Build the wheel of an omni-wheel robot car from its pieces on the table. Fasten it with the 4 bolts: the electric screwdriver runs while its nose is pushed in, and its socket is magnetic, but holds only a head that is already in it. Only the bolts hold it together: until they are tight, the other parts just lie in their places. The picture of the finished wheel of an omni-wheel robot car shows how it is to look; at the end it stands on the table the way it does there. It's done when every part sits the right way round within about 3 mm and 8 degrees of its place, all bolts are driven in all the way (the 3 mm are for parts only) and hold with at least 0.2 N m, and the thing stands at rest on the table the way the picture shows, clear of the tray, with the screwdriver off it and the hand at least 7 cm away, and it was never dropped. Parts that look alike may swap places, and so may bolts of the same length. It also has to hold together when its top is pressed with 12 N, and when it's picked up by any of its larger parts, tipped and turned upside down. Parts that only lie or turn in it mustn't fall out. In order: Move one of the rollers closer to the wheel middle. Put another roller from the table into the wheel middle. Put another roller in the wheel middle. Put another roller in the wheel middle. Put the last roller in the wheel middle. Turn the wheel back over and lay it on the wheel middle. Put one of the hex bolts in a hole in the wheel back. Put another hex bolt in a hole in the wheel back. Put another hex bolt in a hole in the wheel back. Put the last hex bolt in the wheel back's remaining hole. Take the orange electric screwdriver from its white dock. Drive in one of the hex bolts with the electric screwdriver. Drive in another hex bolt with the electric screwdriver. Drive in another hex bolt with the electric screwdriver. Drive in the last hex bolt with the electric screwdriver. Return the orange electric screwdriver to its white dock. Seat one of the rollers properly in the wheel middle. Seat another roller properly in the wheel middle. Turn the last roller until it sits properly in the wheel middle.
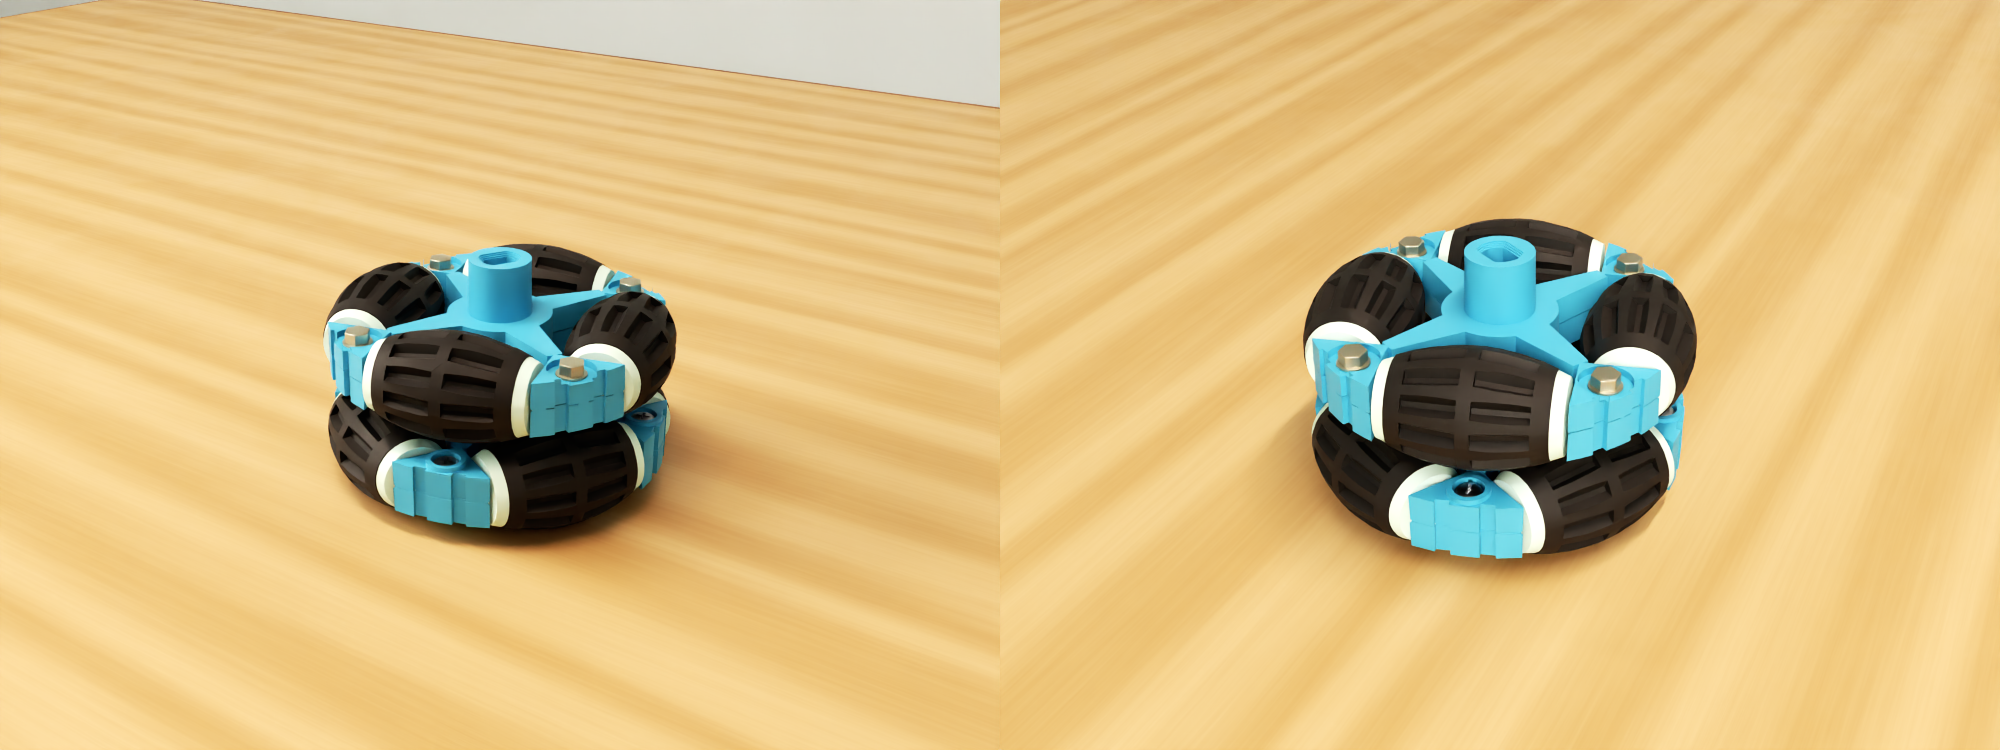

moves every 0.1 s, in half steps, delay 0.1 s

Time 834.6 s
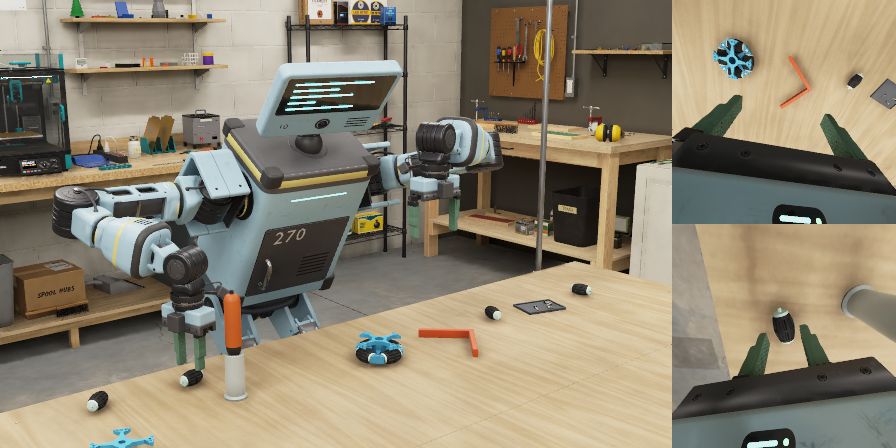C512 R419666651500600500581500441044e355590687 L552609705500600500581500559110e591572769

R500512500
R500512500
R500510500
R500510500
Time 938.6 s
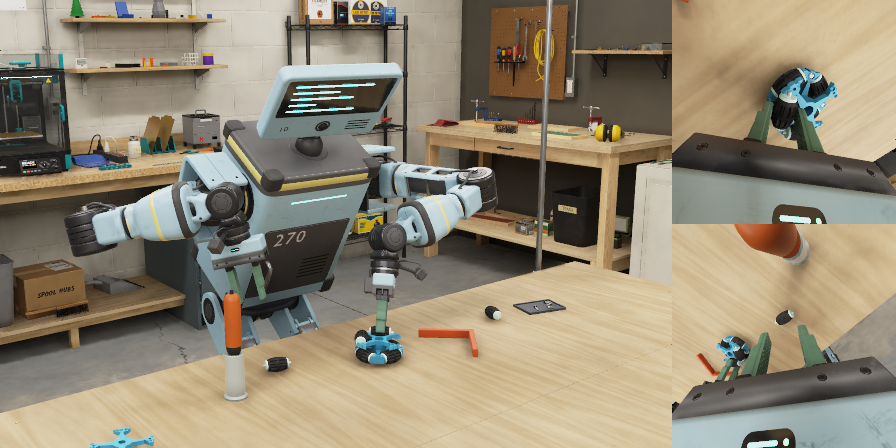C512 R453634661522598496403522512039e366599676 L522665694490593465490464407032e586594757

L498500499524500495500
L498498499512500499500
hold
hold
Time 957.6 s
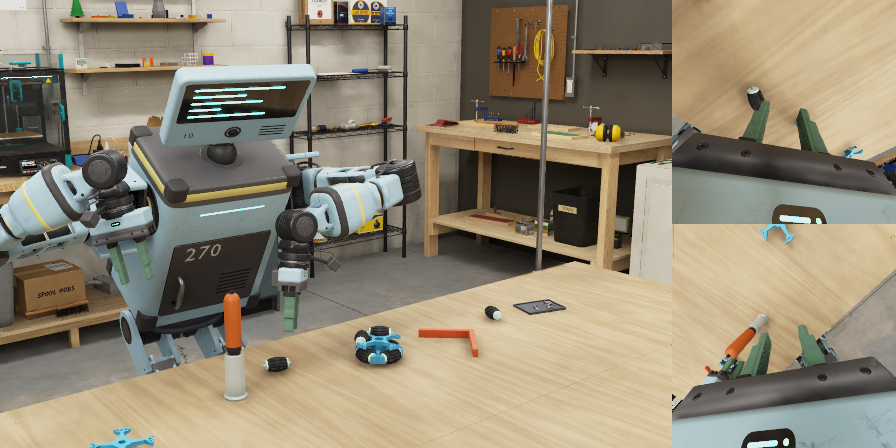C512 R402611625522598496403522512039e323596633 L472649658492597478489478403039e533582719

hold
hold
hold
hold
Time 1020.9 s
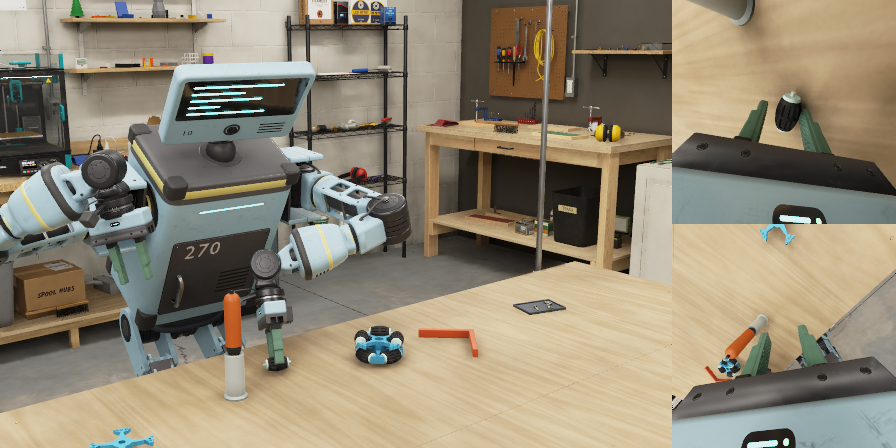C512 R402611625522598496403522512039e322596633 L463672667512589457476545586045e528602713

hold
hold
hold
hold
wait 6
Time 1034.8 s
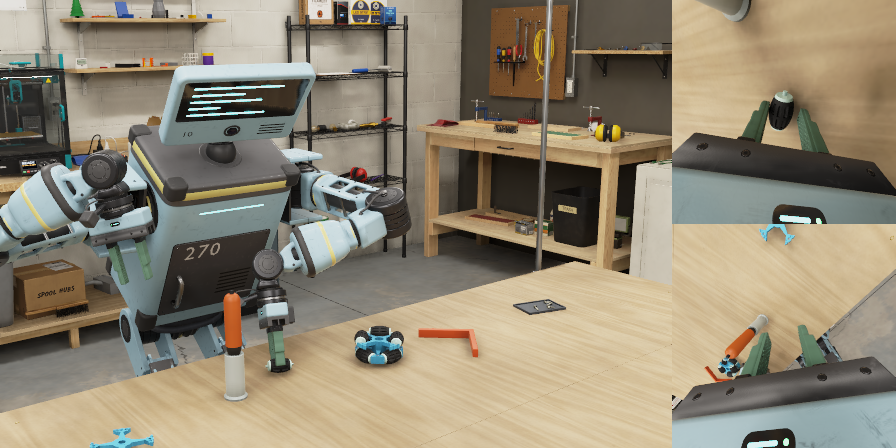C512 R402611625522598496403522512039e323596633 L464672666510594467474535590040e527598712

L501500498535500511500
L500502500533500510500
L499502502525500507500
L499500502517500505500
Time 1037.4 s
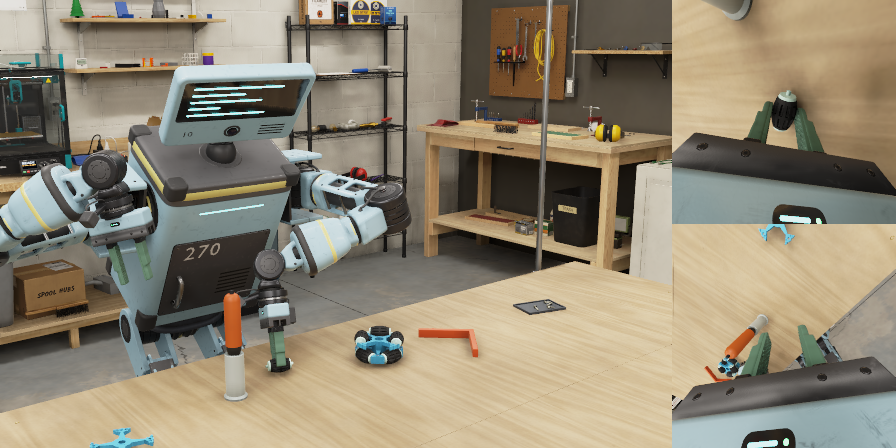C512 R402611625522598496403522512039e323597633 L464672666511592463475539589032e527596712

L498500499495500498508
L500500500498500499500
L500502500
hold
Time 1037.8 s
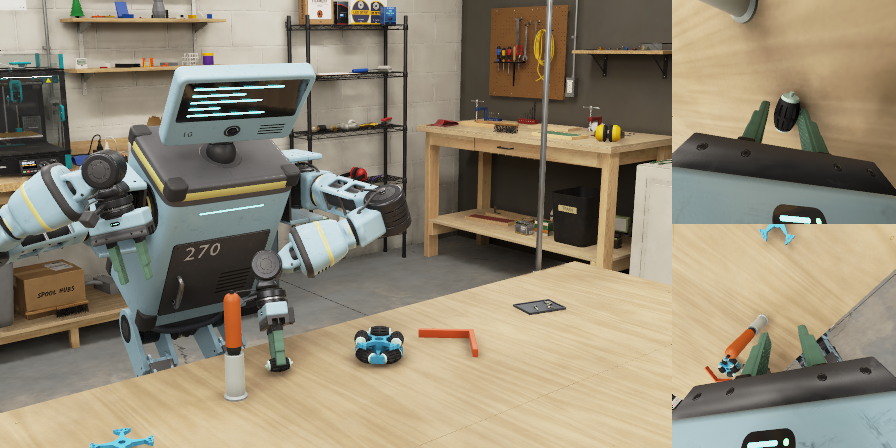C512 R402611625522598496403522512039e323596633 L464672665513589457475545586040e527597712

hold
hold
hold
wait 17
L500500500504500502500
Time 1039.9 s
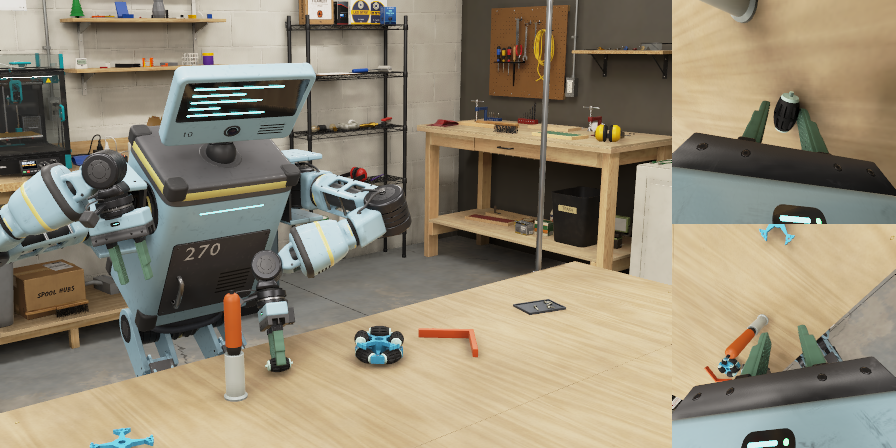C512 R402611625522598496403522512039e323596633 L464672665513589457475545586039e527597712

L501502503517500505500
L500500504530500507500
L500500504534500508500
L498500504535500511500
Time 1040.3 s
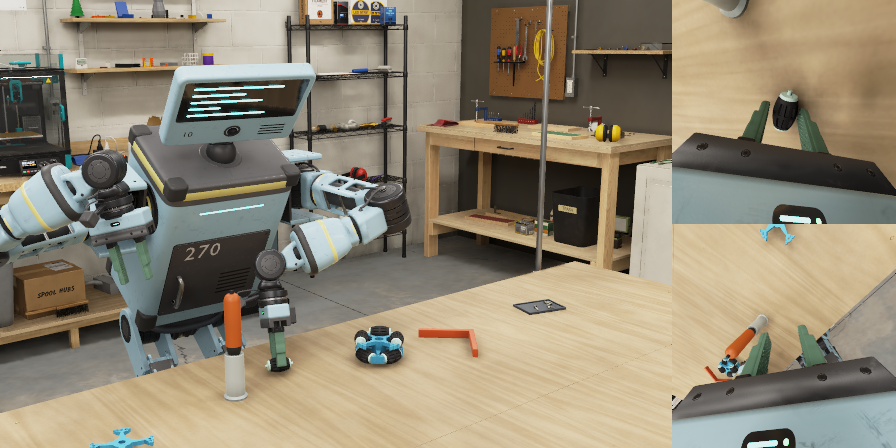C512 R402611625522598496403522512039e323596633 L464672666509595471474530592040e527596712

L499500502535500509500
L498500499531500509500
L500500500523500508500
L500500500515500505500e493498495
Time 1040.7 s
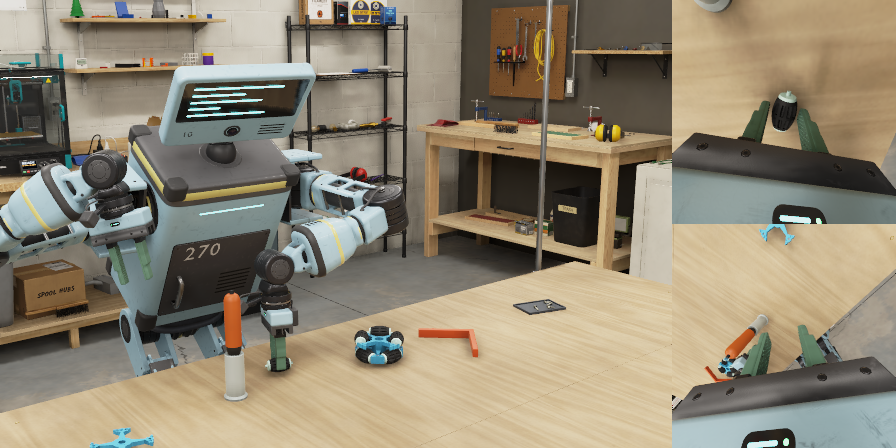C512 R402611625522598496403522512039e323596633 L464673666501600495472505596040e525596711

L499500502
hold
hold
L501500498500500500460
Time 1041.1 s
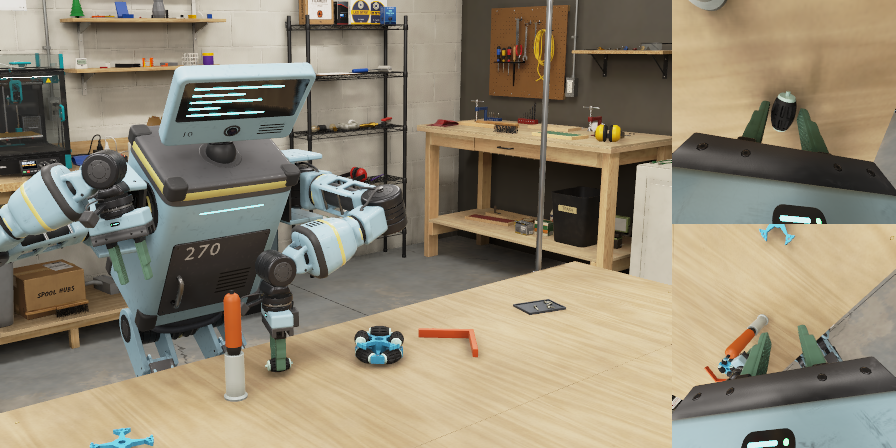C512 R402611625522598496403522512039e323596633 L464672666500600500473500596040e525596710

hold
L500500500
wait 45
L500498500
L500482500
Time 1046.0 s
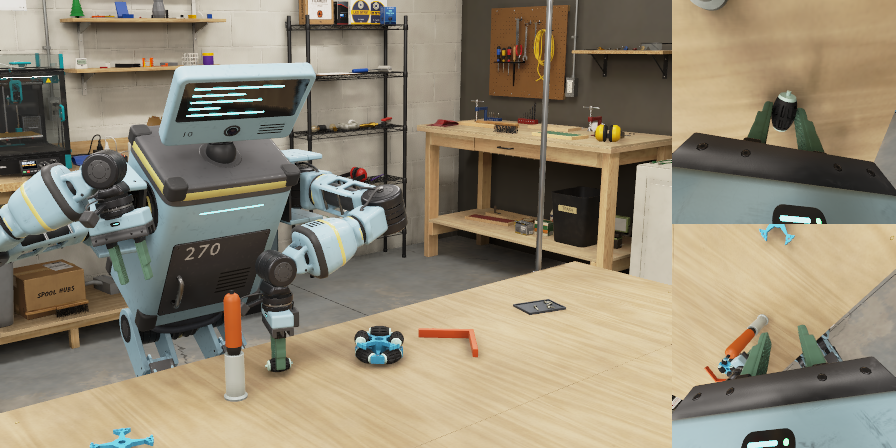C512 R402611625522598496403522512039e323596633 L464672666500600500473500596032e525596710

L502462501503502499500
L512448503505506498500
L526442505509510500500
L549448508511514500500
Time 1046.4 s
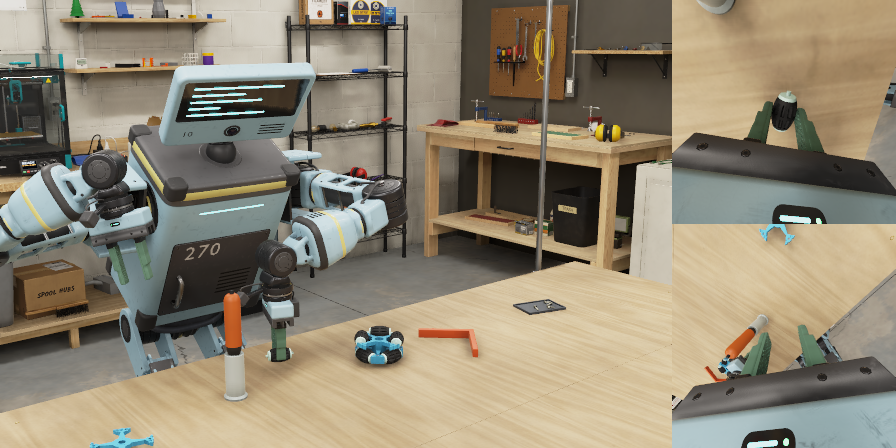C512 R402611625522598496403522512039e323596633 L465665667501600502475498597032e525592711

L571458512513516499500
L588474513518518499500
L593488512520520500500
L595496511520522500500
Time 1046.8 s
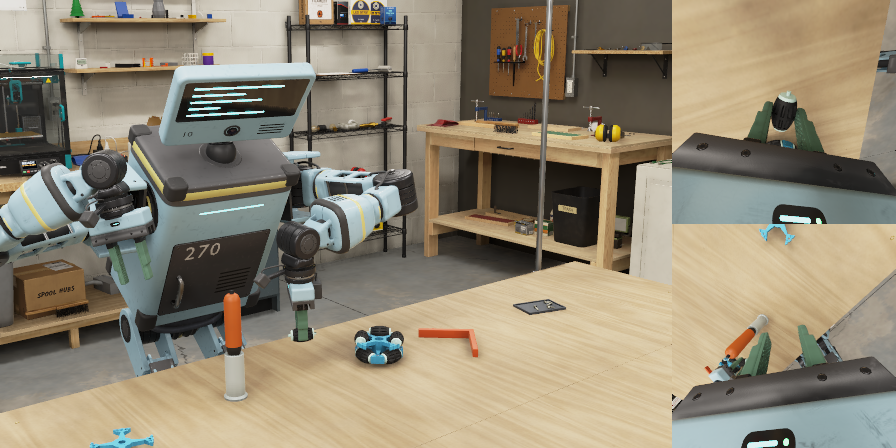C512 R402611625522598496403522512039e323596633 L479656669502599512487488598032e532587717

L598498510517522501500e523496528
Re499498502 L598500510517520501500
L592504510517518501500
L578510510514514502500
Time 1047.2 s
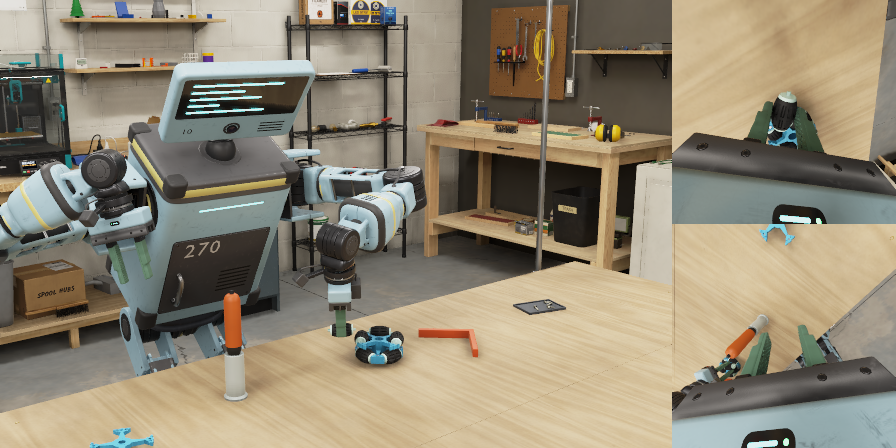C512 R402611625522598496403522512039e322596634 L501655672503597525503475597032e538587724

L567508506510510502500
L552512505506508501500
L537514505504506500500
L519510502
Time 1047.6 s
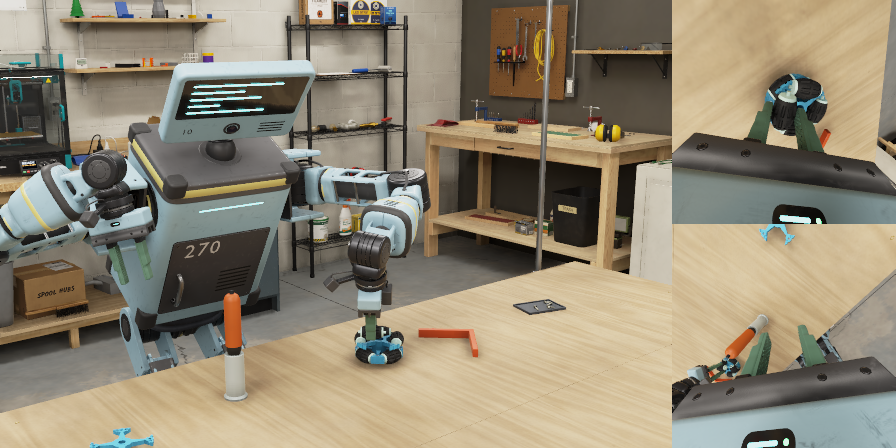C512 R402611625522598496403522512039e323596633 L516658674504594533512467594032e540589727

hold
L500500500
L500500500
hold
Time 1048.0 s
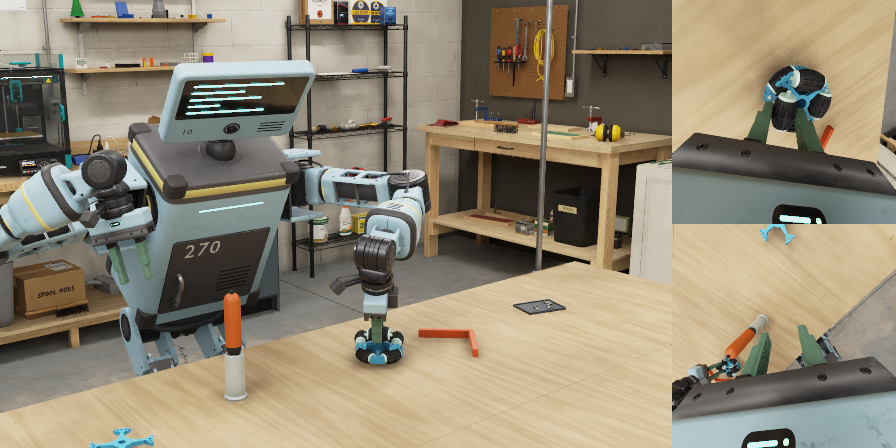C512 R402611625522598496403522512039e323596633 L518659674504594534513466593032e541590727

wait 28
L500502500
L500504500
L500506500
L498508499
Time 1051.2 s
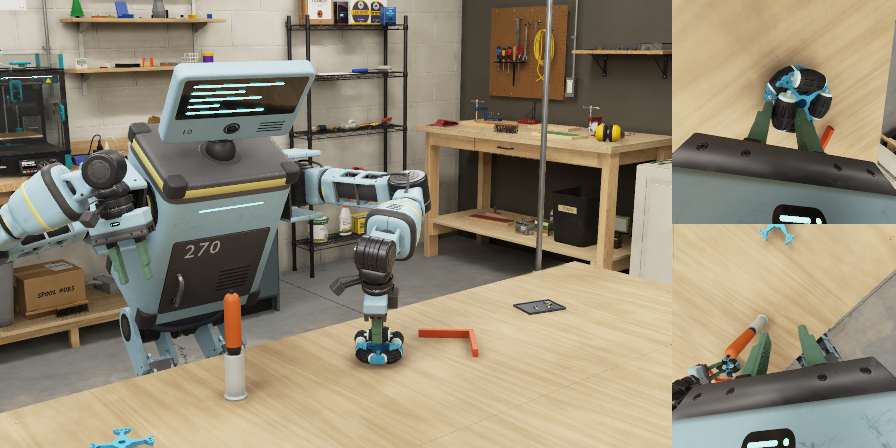C512 R402611625522598496403522512039e323596633 L518659674504594534513466593032e541590727

L498510499
L500510500
L500508500
L500508500
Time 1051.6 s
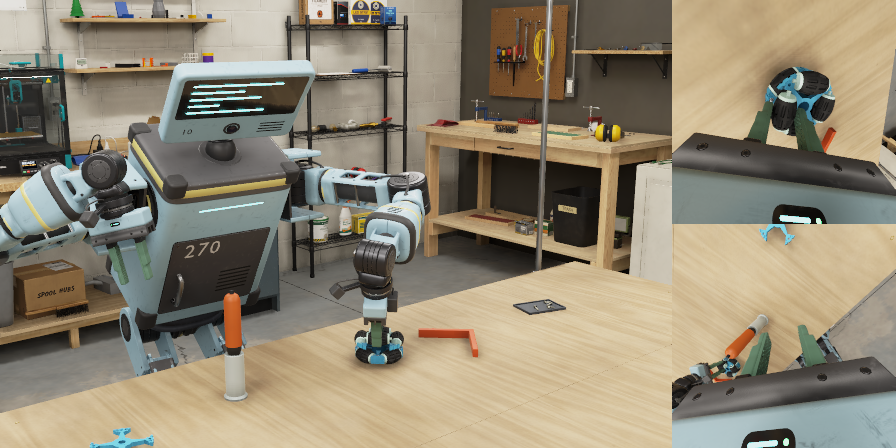C512 R402611625522598496403522512039e323596633 L518661674504594534513466593032e540591727

L500508500
L500506500
L500506500
L500506500
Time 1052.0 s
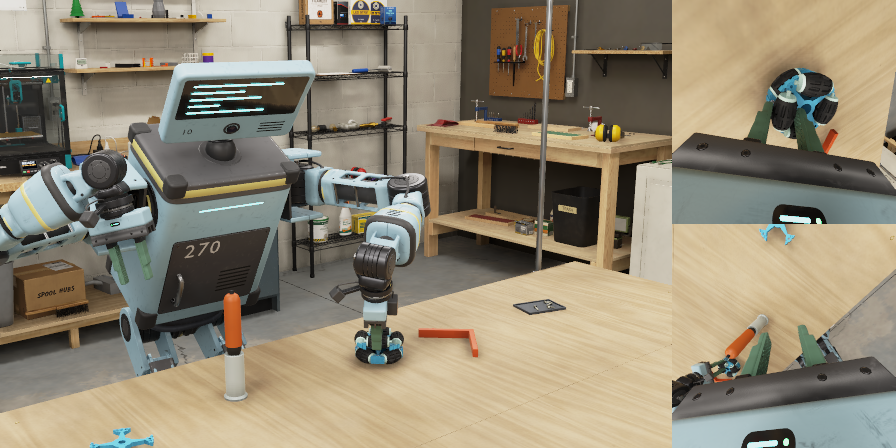C512 R402611625522598496403522512039e323596633 L518663674504594534513466593032e540592727

L500504500
L500504500
L500506500
hold
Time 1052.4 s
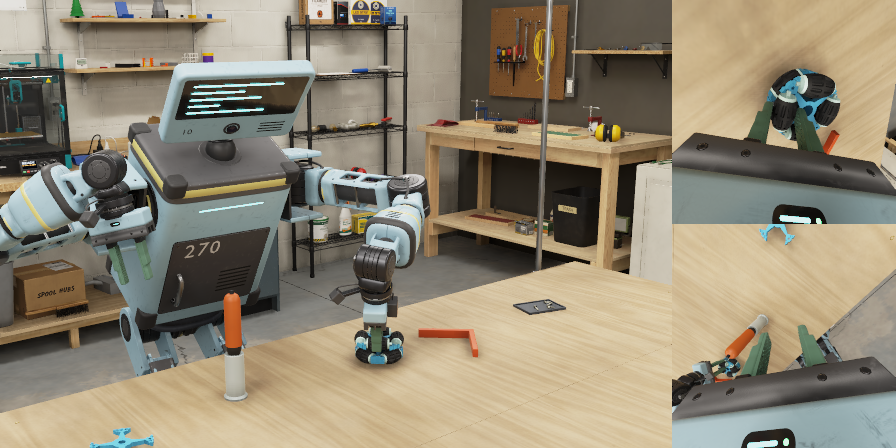C512 R402611625522598496403522512039e323596633 L518664674504594534513466593032e540593727

L500504500
hold
L500502500
hold
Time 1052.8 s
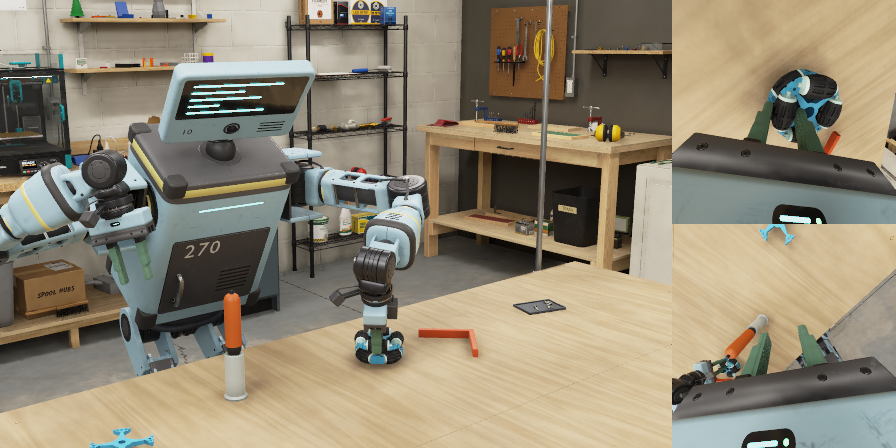C512 R402611625522598496403522512039e323596633 L518665674504594534513466593032e540593726

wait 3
L500502500500500500514
L500502500500500500507
hold
hold
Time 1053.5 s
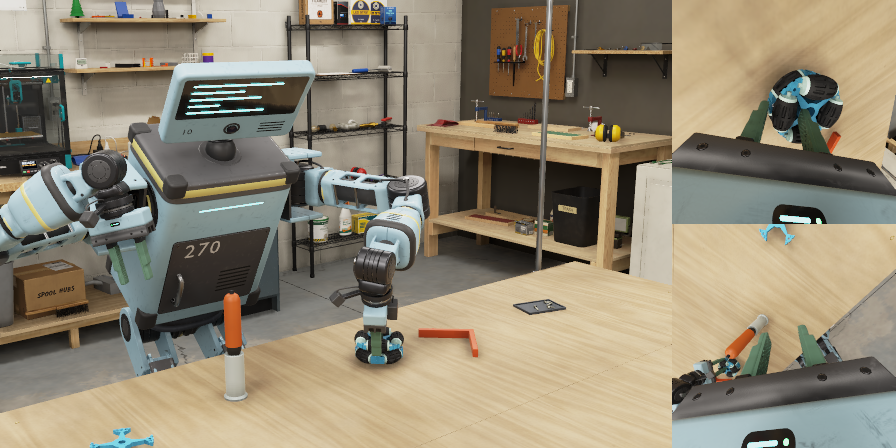C512 R402611625522598496403522512039e323596633 L518665674504594534513466593039e540594726

hold
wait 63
R500506496500498500504 L501494498
R499518482499492502500 L499480493
R497532466496484505500 L499464488
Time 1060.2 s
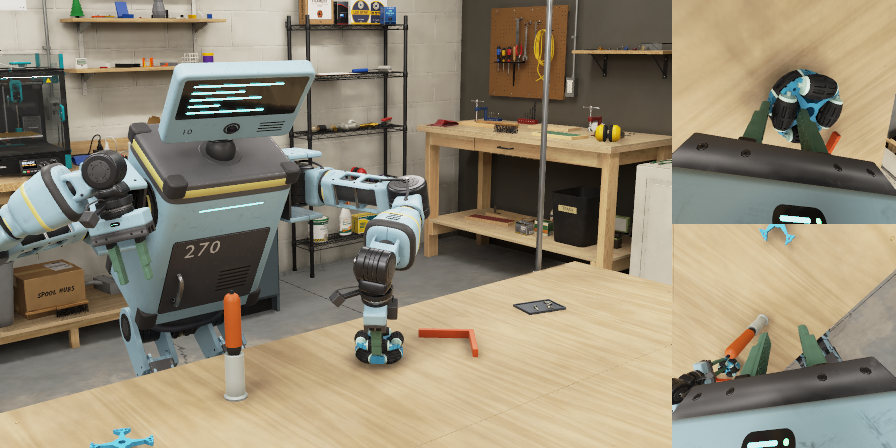C512 R402612624522598496403522512043e322596634 L518665674504594534513466593039e540593726

R499546454495476507500 L503450488
R501556444495468507500 L514446498
R499564434494458508500 L531450518
R498568429493450512504 L541460536e526472540
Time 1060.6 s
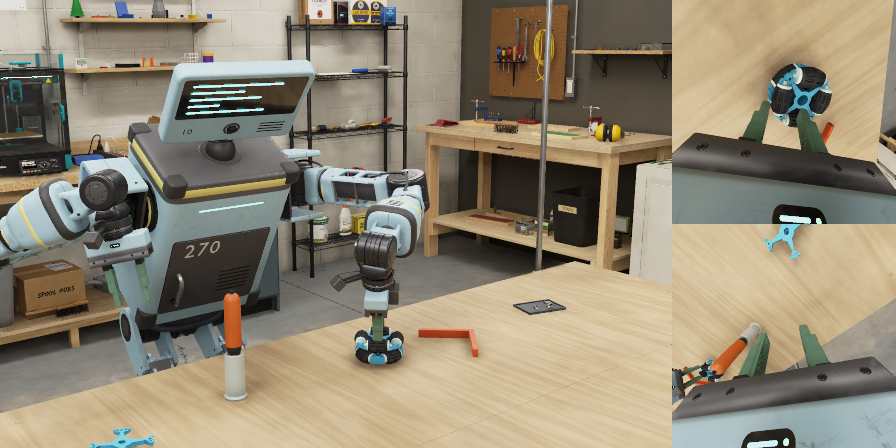C512 R402621614518598497402518494043e323599633 L519655672504594534513466593039e540589726

R499570428493444512500e524524484 L541474540
R498572425493442512500 L538484538
R497570422493442512500 L532490532502500501500
R498572425495444511500 L523494521
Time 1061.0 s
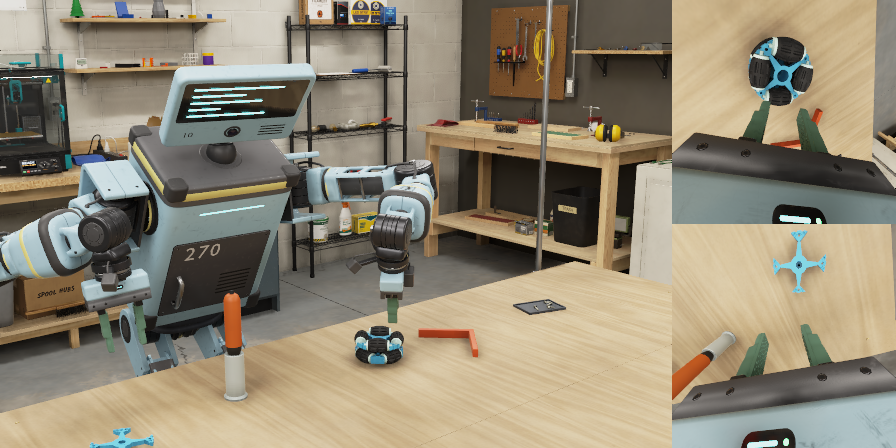C512 R401637599510599499412508454047e328605630 L528649680504594534513466593039e546585736

R497572427498448510500 L510500511
R497570433498452510500
R499564443499460508500
R500556454499470506504
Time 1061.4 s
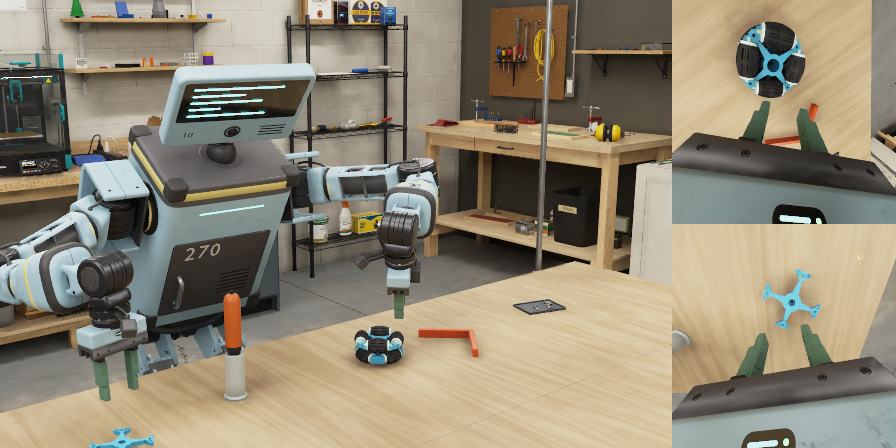C512 R400653583503600500436501423047e337610627 L531648683504594534513465593039e547584739

R499544467498478504500
R501532478497486501497
R500516489
hold
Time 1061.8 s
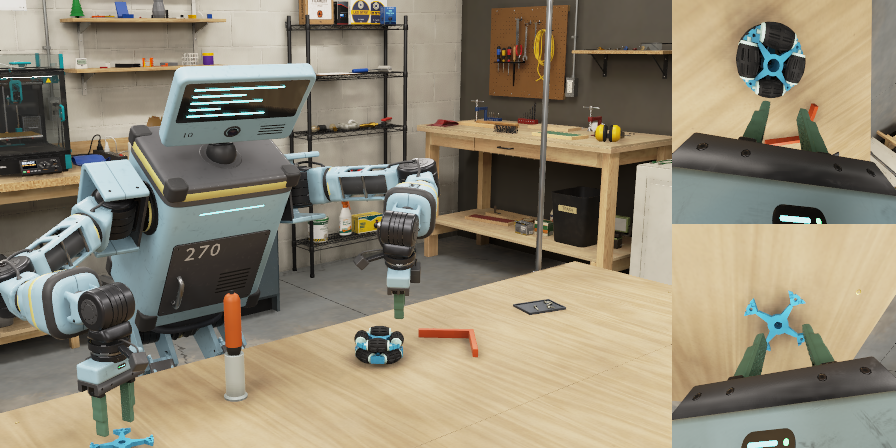C512 R400663575499600500451500413049e342614625 L531648683504594534513465593039e547584739

R500498500500500500500
hold
hold
hold
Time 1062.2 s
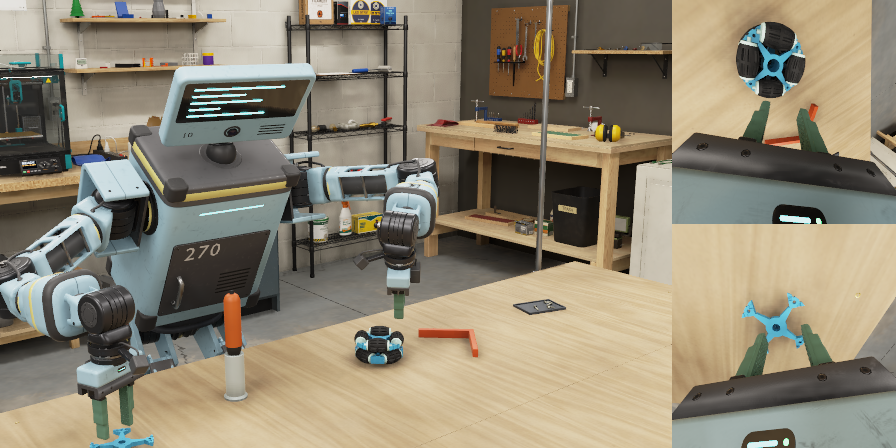C512 R400663575499600500452499412048e342614625 L531648683504594534513465593039e547584739

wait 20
R502502501500500500503
R504510506500502500500
R507520514500504500503
R507528514500506500500
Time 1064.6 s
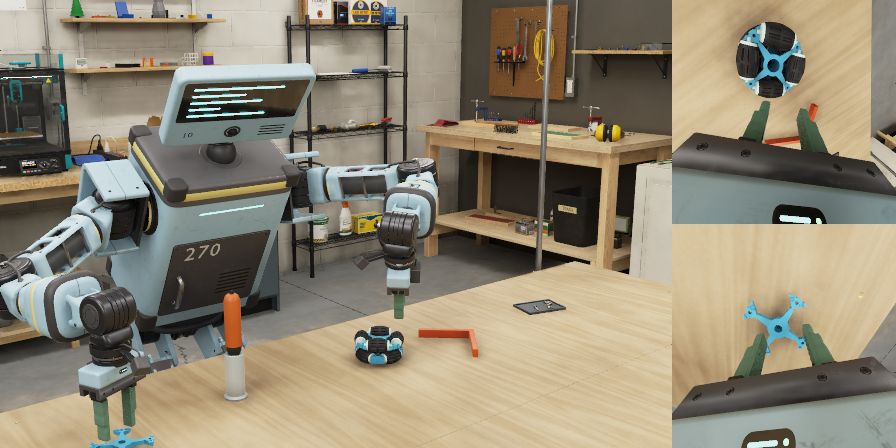C512 R400665576499600500451499413053e342614626 L531648683504594534513465593039e547584739

R505534509
R505532504500502500500
R502526501
R500514500
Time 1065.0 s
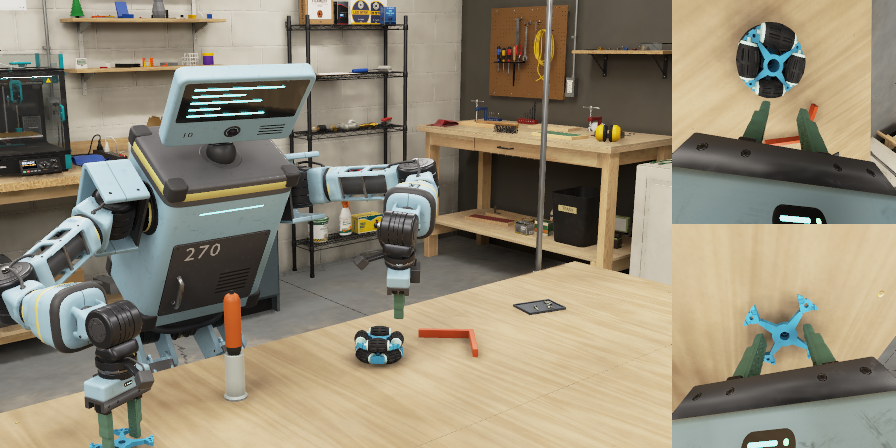C512 R401672578499600500448499414053e342617626 L531648683504594534513465593039e547584739

hold
hold
R500500500500500500491
hold
hold
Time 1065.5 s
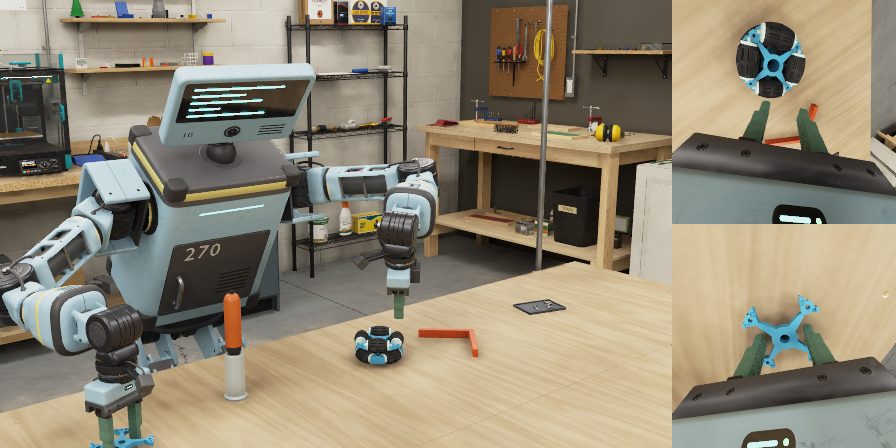C512 R401673578499600500448499414046e342617626 L531648683504594534513465593039e547584739

hold
R500500500500500500460
R500500500500500500460
R500500500500500500490
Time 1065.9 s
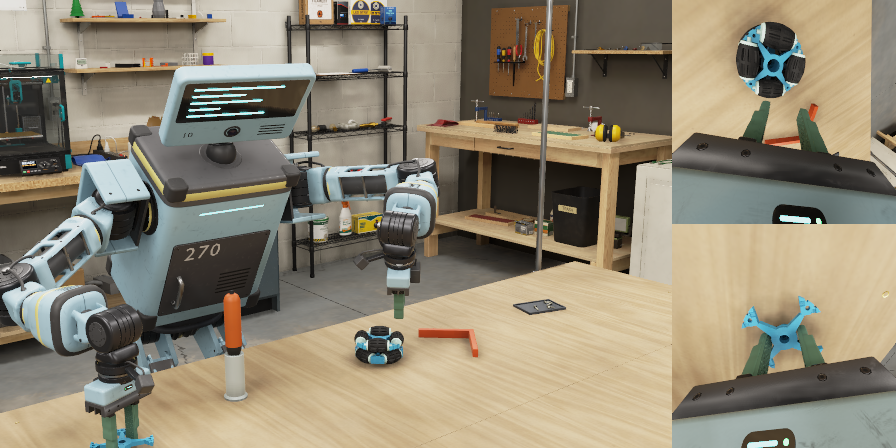C512 R401673578499600500448499414034e342617626 L531648683504594534513465593039e547584739

R500500500500500500490
R500500500500500500490
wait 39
R500488500
R500468500501498498500
R502448501505494493500
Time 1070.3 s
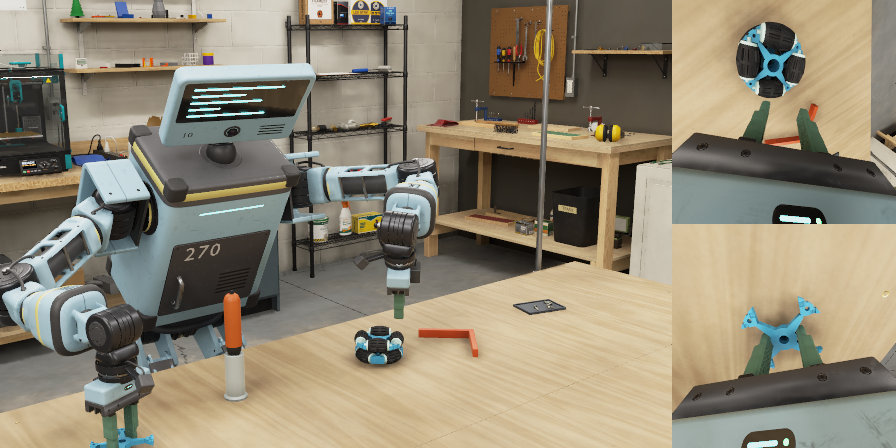C512 R401672578499600500448499414034e342617626 L531648683504594534513465593039e547584739

R503436503507490490500
R503424503509488484500
R505412502513484480500
R505406502514480478500
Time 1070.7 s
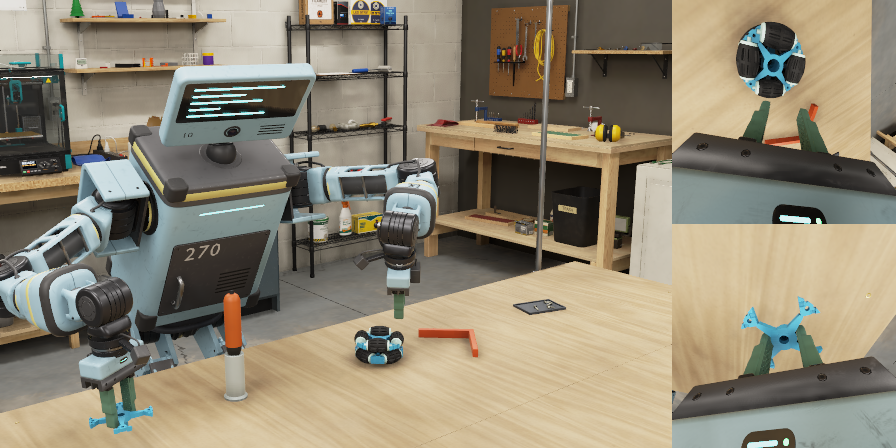C512 R402658578507600504455507411034e341613626 L531648683504594534513465593039e547584739

R505402504514478473500
R507400505513478471500
R507398505514476469500e510466491
R515402511513476466500e510462493 L493492495496498505500
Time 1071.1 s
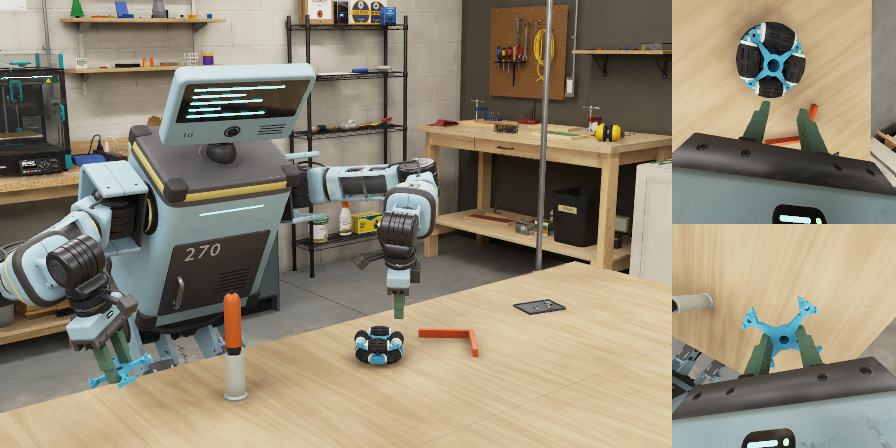C512 R403636579525595517473524407034e341607624 L531648683504594534513465593039e547584739

R527404523512476464500e505462493 L482480486491492511505
R543416536510476463500 L470468478486486518500
R557430549509476460500 L460456472480480526500
R570448559508478458500 L456448465476476535500
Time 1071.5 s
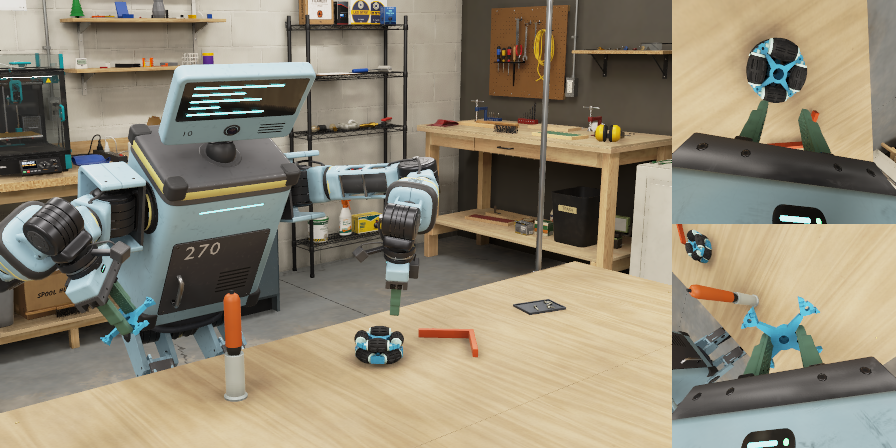C512 R409616584545584532499536407034e343600623 L527644680495596528510472596044e548584740

R577468564508480458500 L453446464473472541500
R578478565506480457500 L451444463472470544500e515506535
R578482567505482454500 L451444463472470549500
R578482567505484454500 L454444465474470550500
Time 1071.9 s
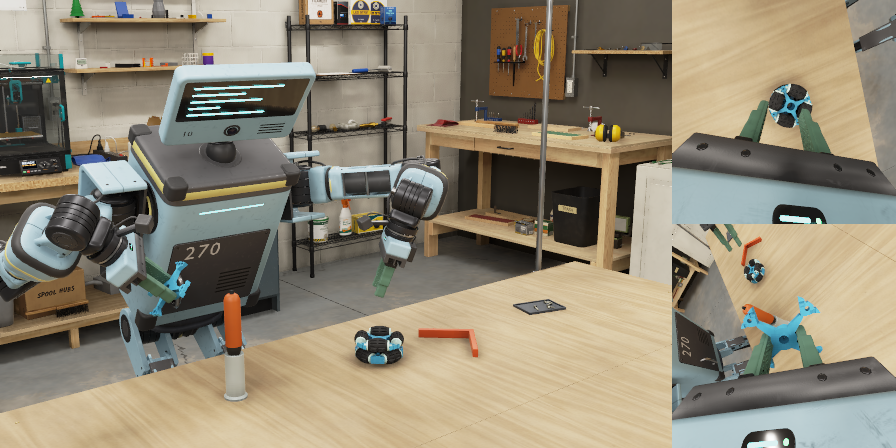C512 R425607598562564545526537411034e344605623 L517631672463593505495493600044e551584747

R578482565504486456500 L456444465474472550504
R578482565501488457500e515540506 L454442465475472552500
R576482566501492457500 L456442465477474553500
R576482566501494459500 L457440464477474553500
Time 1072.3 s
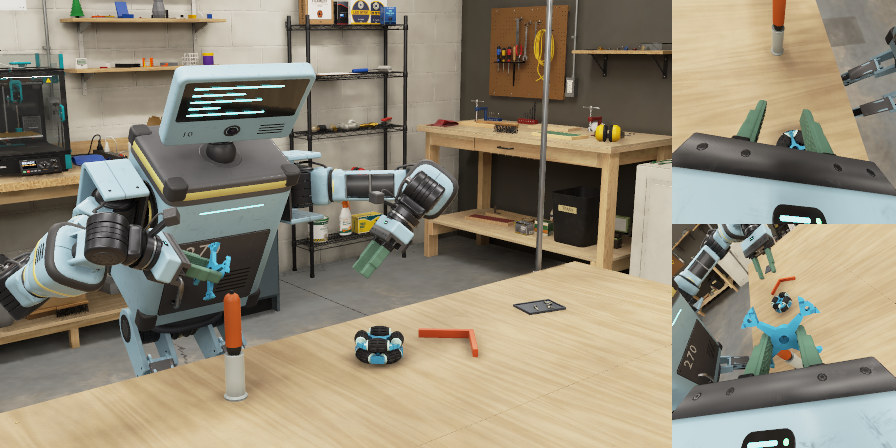C512 R442603613574540554547526416034e347615624 L507618664434571476472506596048e553590754

R576484566502494461500 L455438463478476554500
R575484563501494463500 L453438462478478556500
R573486558499496467500 L450440459478480554500e496548498
R567488551499500471500 L450450459483482549500
